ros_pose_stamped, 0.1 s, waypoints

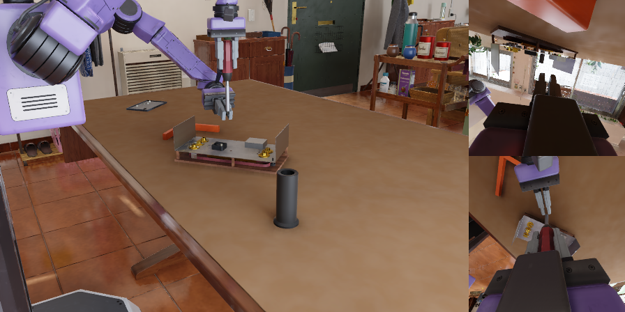R 537 -36 989, -1 0 -100, 98 -22 -1, 28. L 540 -19 843, -21 -94 -27, 98 -22 0, 9. Base. Camera -7 -1072 1155, 45 82 -35, 88 -48 -2
right_pose: {position: {x: 0.5365, y: -0.0360, z: 0.9886}, orientation: {x: -0.781, y: -0.624, z: 0.003, w: 0.002}}
right_gripper: {position: 0.0283}
left_pose: {position: {x: 0.5397, y: -0.0195, z: 0.8431}, orientation: {x: 0.621, y: 0.498, z: -0.473, w: 0.377}}
left_gripper: {position: 0.0094}
base: {forward: 0.0000, left: 0.0000, turn_left: 0.000}

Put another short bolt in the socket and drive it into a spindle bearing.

right_pose: {position: {x: 0.5338, y: -0.0367, z: 0.9965}, orientation: {x: -0.795, y: -0.607, z: 0.003, w: 0.002}}
right_gripper: {position: 0.0000}
left_pose: {position: {x: 0.5451, y: 0.0086, z: 0.8431}, orientation: {x: 0.621, y: 0.497, z: -0.473, w: 0.378}}
left_gripper: {position: 0.0097}
base: {forward: 0.0000, left: 0.0000, turn_left: -0.001}
